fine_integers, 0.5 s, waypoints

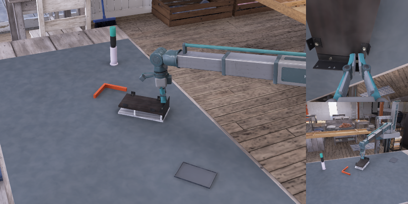R 530 -648 65, -10 7 -99, -55 -84 0, 6. Base. Camera 1311 812 1097, -38 -76 -54, -90 43 2
52955,-64805,6500,-29705,8900,1839,603,0,0,0

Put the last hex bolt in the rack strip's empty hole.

52870,-64754,6399,-29710,8898,1857,2103,0,3,1
